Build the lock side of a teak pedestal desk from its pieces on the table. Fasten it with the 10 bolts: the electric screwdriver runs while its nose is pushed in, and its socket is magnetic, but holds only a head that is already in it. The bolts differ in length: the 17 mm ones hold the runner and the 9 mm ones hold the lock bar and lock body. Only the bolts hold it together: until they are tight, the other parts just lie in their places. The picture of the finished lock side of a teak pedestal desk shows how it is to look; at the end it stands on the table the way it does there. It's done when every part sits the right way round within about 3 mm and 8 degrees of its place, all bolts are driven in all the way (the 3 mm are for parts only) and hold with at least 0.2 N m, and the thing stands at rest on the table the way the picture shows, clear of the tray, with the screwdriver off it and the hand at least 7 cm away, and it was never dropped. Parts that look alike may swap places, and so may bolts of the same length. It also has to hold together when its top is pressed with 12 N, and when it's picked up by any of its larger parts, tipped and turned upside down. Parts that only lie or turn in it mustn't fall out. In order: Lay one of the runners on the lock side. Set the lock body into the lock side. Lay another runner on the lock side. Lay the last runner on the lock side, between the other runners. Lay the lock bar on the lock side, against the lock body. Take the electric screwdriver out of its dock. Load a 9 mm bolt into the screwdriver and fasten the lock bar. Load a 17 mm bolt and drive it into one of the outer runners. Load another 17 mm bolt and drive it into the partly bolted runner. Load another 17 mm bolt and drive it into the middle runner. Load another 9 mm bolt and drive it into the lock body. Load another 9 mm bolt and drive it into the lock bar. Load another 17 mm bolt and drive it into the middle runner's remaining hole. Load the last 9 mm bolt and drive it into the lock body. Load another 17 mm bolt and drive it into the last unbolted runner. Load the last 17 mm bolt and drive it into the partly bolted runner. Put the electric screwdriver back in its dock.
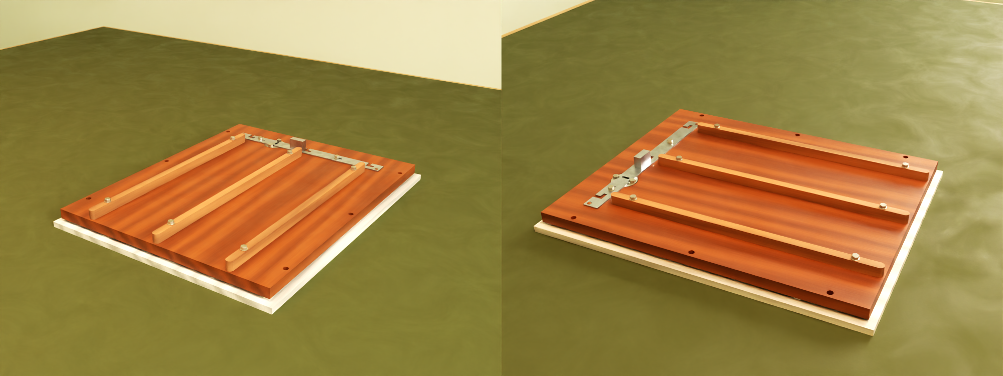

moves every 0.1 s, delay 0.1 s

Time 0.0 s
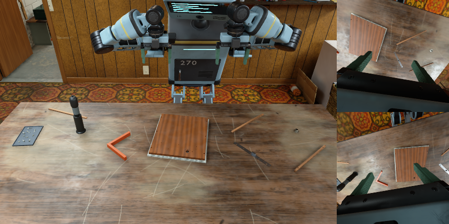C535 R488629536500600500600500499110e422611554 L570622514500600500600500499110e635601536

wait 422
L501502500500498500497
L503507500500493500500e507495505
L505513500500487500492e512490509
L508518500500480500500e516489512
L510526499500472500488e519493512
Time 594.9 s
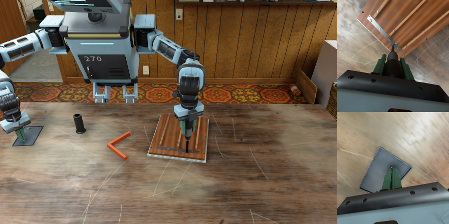C535 R326709488500600500434500425002e284629548 L522676462501600498591500542036e525630539

L499508500
hold
L499508501
hold
hold
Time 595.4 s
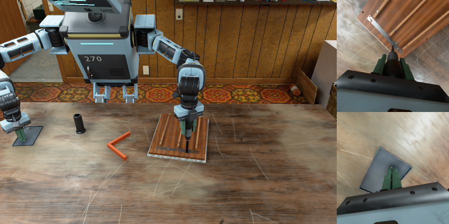C535 R326709488500600500434500425002e284629548 L522676462501600498591500542036e525631540

L499508500
hold
L499508500
hold
hold
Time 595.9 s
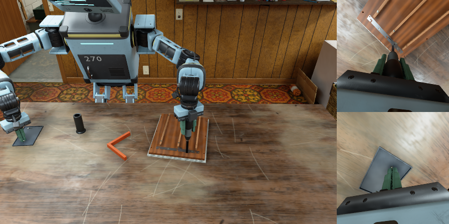C535 R326709488500600500434500425002e284629548 L522676462501600498591500542036e525631539

hold
L499510500
L499508501
hold
L500508500501501501500
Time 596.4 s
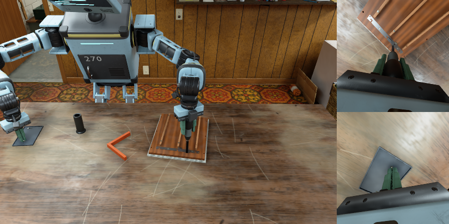C535 R326709488500600500434500425002e284629548 L522676462501600498591500542036e525631540

hold
L499509500
hold
hold
L500508501
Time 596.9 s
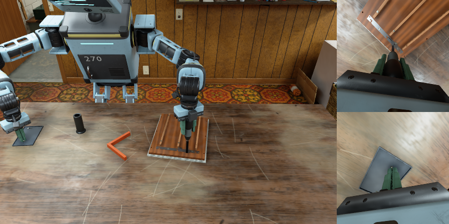C535 R326709488500600500434500425002e284629548 L522676462501600499591500542036e525631539

hold
hold
L499509500
hold
hold
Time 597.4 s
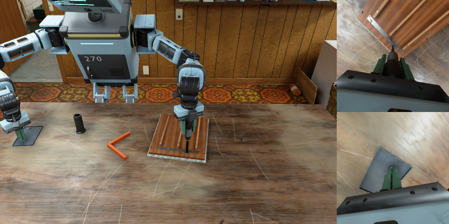C535 R326709488500600500434500425002e284629548 L522676462501600498591500542036e525631539

hold
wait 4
Le503495502
Re500497499 L500508501
R500500499 L500506501
R500498499 L499503501
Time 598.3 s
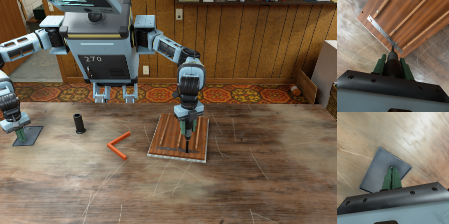C535 R326709488500600500434500425002e284628547 L522676462501600498591500542036e526629540

R500496499 L499501501
R501494499 L499501501
R501494500 L499501500
R500494500 L499501500
R499494500 L500501501
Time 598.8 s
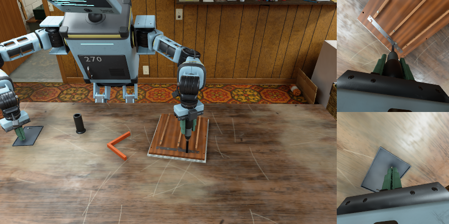C535 R326706488500600500434500425002e284627548 L522675462501600499591500542036e526628539

R499494500 L500501501
R500494500 L499500501
R500495499
R499496499 L498499500
R499498500
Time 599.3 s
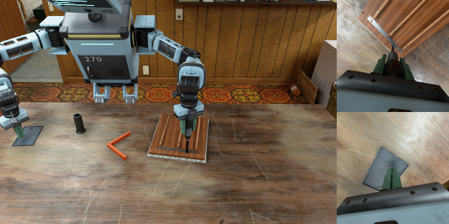C535 R326703487500600500434500425002e283626548 L522675462501600499591500542036e526628540

L499498500
R500500501 L500497500
hold
L499496501
hold
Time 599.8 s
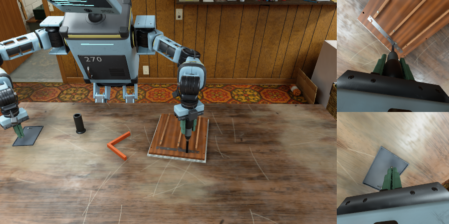C535 R326703487500600500434500425002e283626548 L522675462501600499591500542036e526628539

hold
hold
hold
hold
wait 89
R502496501500499499500 L499496500
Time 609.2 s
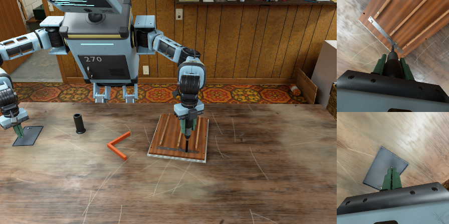C535 R326703488501600500434501425002e283626548 L522674462500600499591500542036e526628539

R505490502499498498500 L498492501
R509482502499497497500 L493488504500501502500
R512475503500496495500 L487484508500503504500
R518467503499494493500 L479482513500505506500
R524462505499492492500 L471483518501506509500
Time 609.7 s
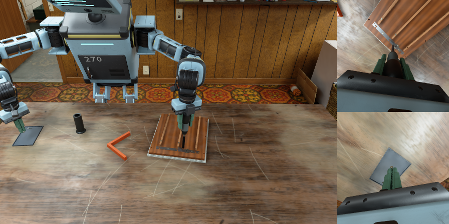C535 R331692489508600499439504421002e281623550 L516668466495600499592505538036e528626542

R530465507498491491500e499487501 L463486523501507512500
R536473508498491491500 L456488527501508513500
R540484509498492491500 L454488528500509514500
R543493509498493492500 L453488527500510515500
R546498510497493492500 L453487527499510515500
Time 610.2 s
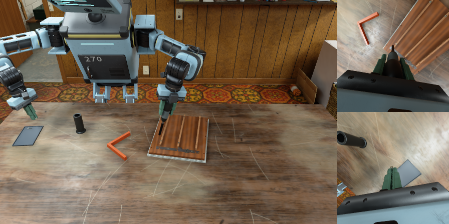C535 R354679494525597497455509411002e283619548 L491661481469595502593530521036e534629548

R550500511497492491500 L453487527499509515500
R553500512496491490500e513505487 L453487528499509516500
R553501513496492491500 L453487527498509516500
R550500513496493491500 L454486526497508515500
R548499512496493491500 L453486526497508515500
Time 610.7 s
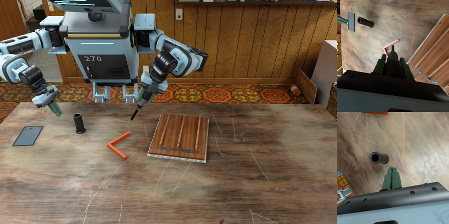C535 R379679500540592496469509405002e291623541 L468655494447585505585552506036e536634552

R548498511496493491500 L456487525497507514500
R550499512495493491500e522506484 L461491523497506513500
R552499513495493491500 L467495518497505511500
R551497512494493491500 L473498513498504508500
R544497510495494493500 L480501508499502505500e498504498
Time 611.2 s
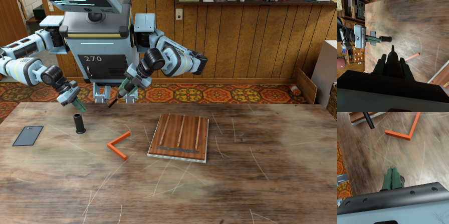C535 R409678507556583494485504401002e303627532 L447651505431572507572569494036e535639553

R534498508496495494500 L489502504
R525498505497496495500 L496501501500500501500
R517498503498498497500
R509500502499499498500e506498497
R503500501
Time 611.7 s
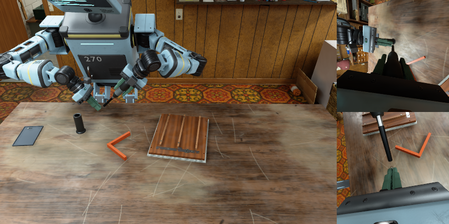C535 R419678509561579494490501401002e310630528 L445652506430571507571570494036e535639552

hold
hold
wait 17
R501500499
R502500498
R504498498
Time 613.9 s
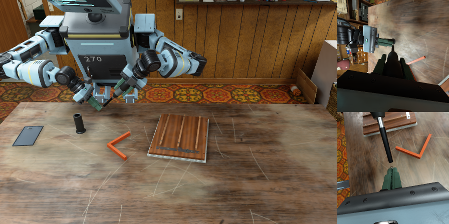C535 R420678509562579494490501401002e311629528 L445652506430571507571570494036e535639552

R505496498
R504495499 L500499501
R503497500
R502498500
R502498499
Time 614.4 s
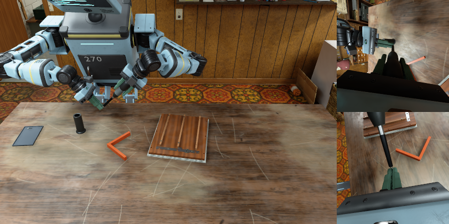C535 R422676508562579494490501401002e312629527 L445652506430571507571570494036e535639552

R502497499
R503496500
R503495501 L499500500
R504495501
R504496500
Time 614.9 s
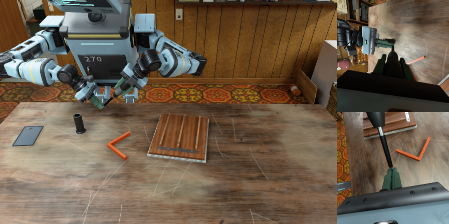C535 R422675508561579494489501401002e314628527 L446651506430571507571570494036e535639552

R504496500
R504497499
hold
hold
hold
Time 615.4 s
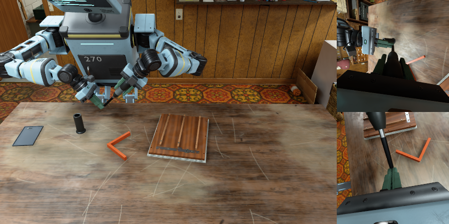C535 R423675508561579494490501401001e314628526 L446651505430571507571570494036e535639552

R500499500
R498501500
R498502500
hold
R500500500
hold
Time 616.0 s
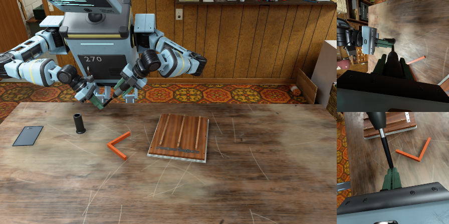C535 R422675508562579494490501401001e313628527 L445652506430571507571570494036e535639552

hold
R500500500
hold
hold
hold
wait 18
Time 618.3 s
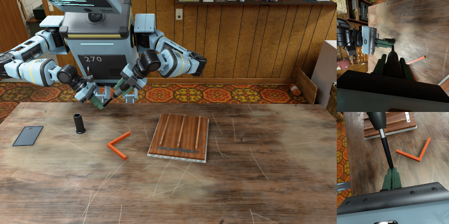C535 R422675508562578494490501401001e313629527 L445652506430571507571570494036e535639552

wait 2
R500501500500500500514
R500501500500500500506
hold
R500500500500500500505
hold
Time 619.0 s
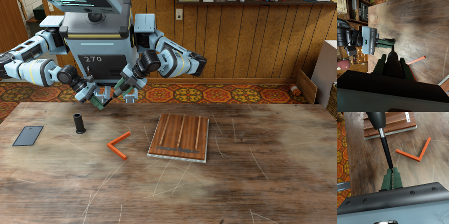C535 R422676508562578494490501401009e313629527 L445652506430571507571570494036e535639552

hold
R498500501 L501498500
R495501501499500501500 L504496500
R489501501498498502504 L509495498
R480501501496494503500 L516495495501499497500
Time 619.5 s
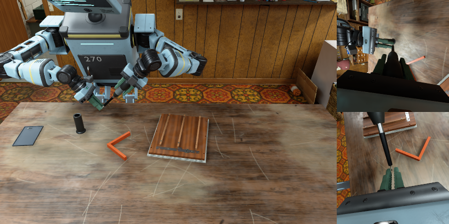C535 R420676508561579494491499400013e311628528 L447651505430571507571570494036e536639553

R470500501494490504500 L525496491502497494500
R461499502491486507500 L535499487502495492500
R456499502489482509500 L543502484503494489500
R454500501489480510500e473487517 L548505482503494487500
R451501500489479510503 L550507480503493486500
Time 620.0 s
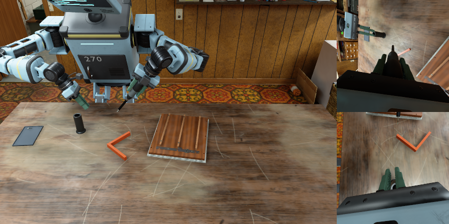C535 R399676509551586495520483404013e297624535 L467651498443582506582557504036e539633555

R449502501489477510500 L551508479503492486500
R447503501489476511500 L551508479503492486500
R447502500490475511500 L552508480502491486500
R448501500491475511500e478491523 L551508480502491486500
R450500500492476510500 L551508480501491486500
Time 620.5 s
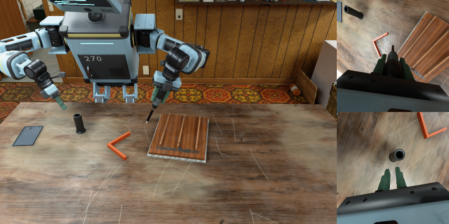C535 R368676509534594496567473431016e283620548 L498656486467594503592531521036e539629554

R450501501494476510504 L551507479500492486500
R447502501494475510500 L552508479501491486500
R447502499494474510500 L551508479500491486500
R450506499495474510500 L549509481499492486500
R455512500496474510500 L544509483499493488500
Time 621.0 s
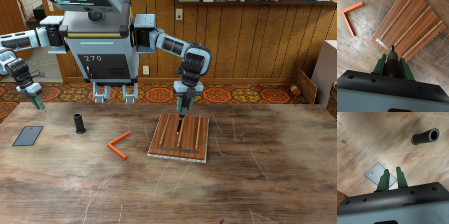C535 R340679509518598498595482473020e274619561 L525661476491600500593508536036e536625550

R463519501498475510500e494500510 L534510487499494490500
R470526501498476509503 L523510491499495493500
R475532501498477509500 L512509495
R480535501499480508500 L504505498500499498500
R486530500500485505500
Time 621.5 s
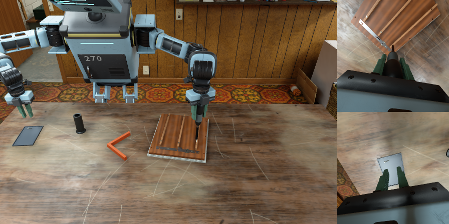C535 R327693509504600500599496512023e272622564 L534665472500600499591500542036e535626548

R492522500500490503500 L500500500
R496514500500495502500
R498508500
hold
hold
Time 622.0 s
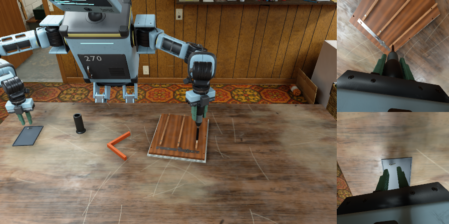C535 R324700509501600500598499521023e273624563 L534665472500600499591500542036e535626548

hold
hold
hold
hold
hold
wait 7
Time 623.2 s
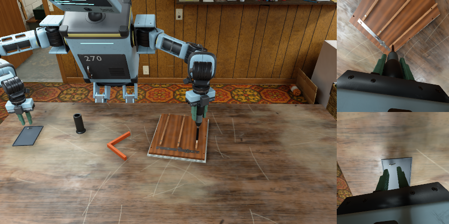C535 R324700509501600500598499521023e273624563 L534665472500600499591500542036e535626548

hold
hold
hold
hold
hold
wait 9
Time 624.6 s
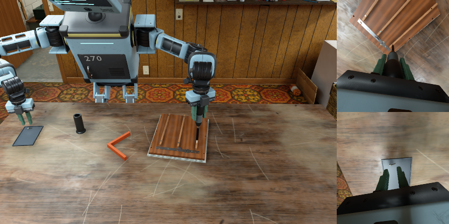C535 R324700509501600500598499521023e273624563 L534665472500600499591500542036e535626548

hold
hold
hold
hold
hold
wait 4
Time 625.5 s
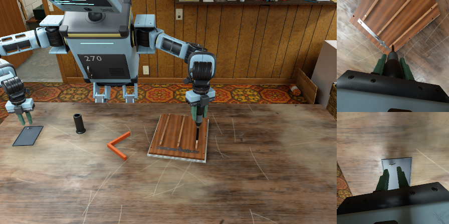C535 R324700509501600500598499521023e273624563 L534665472500600499591500542036e535626548

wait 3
R500502500 L499500500
R500505500
R499506500 L500500500
R499506500500501500500 L500500500
R500506500 L500501500
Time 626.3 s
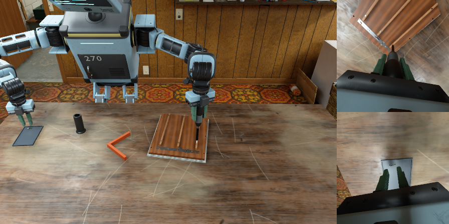C535 R324702509501600500598499521023e273625563 L534666472500600499591500542036e535626548

R500506500 L499501500
R500506500
R500506500 L500500501
R500506500500501500500 L500501501
R500505500
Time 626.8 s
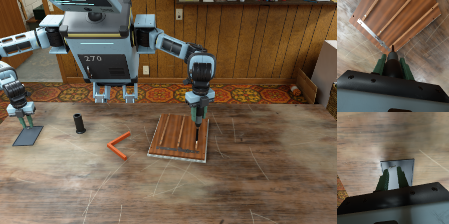C535 R324706509501600501598499520023e273627562 L534667472500600499591500542036e535626549

R500505500 L499500500
R500505500 L499501500
R500506500 L500502500
R499505500 L500502500
R499504500 L500501500
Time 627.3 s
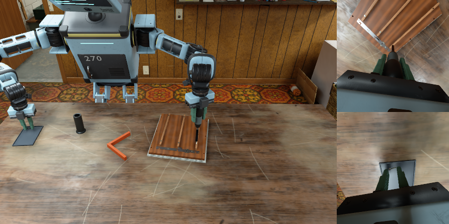C535 R324709509501600500598499520023e274628562 L534668472500600499591500542036e535627549

R500503500 L499501499
hold
L500500499
L501500500
L500500501
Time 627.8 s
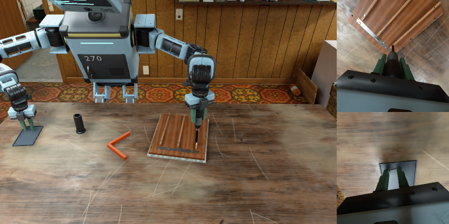C535 R324709509500600500598500519023e274628562 L534669472500600499591500542036e534627548

L500500502
L499499501
L499499500
L499500499
L500500500
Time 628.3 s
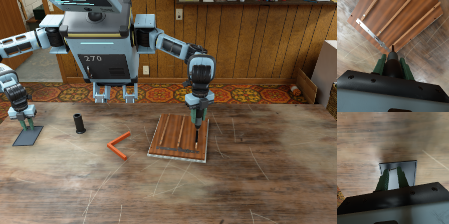C535 R324709509500600500598500519023e274628562 L533669472500600499591500542036e535627549

L500501500
L500502500
L500503500
L500503500
L500502500
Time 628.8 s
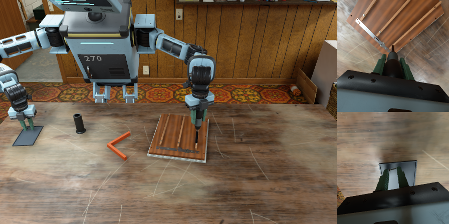C535 R324709509500600500598500519023e274628562 L534670472500600499591500542036e535628549

L500500499
L500500499
hold
L501499501
L500499502
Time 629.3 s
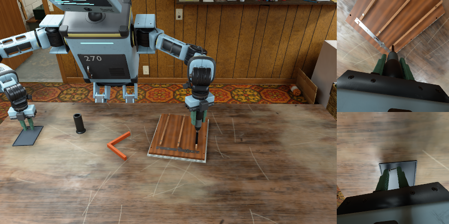C535 R324709509500600500598500519023e274628562 L534671472500600499591500542036e535628549

L499499501
L498499500
L499499499
L500500499
hold
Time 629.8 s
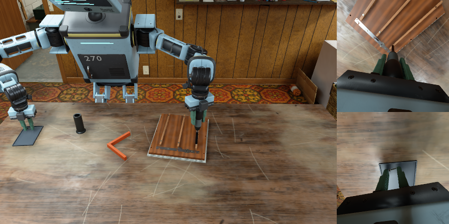C535 R324709509500600500598500519023e274628562 L534671472501600499591500542036e535628549

L500500500
hold
hold
hold
L500501500
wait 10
R500501500500500500477
hold
hold
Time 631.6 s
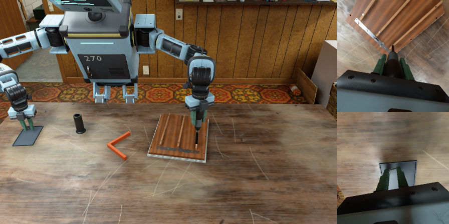C535 R324709509500600500598500519020e274628562 L534671472500600499591500542036e535628549

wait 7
L500502500
L500504499
L500505499
L501505500
L501505501
L500505501
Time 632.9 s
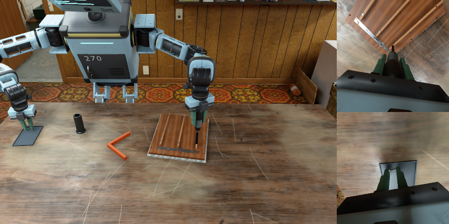C535 R324709509500600500598500519019e274628562 L534672472500600499591500542036e535628549

L499505501
L499505500
L499505499
L500507499
L501506499
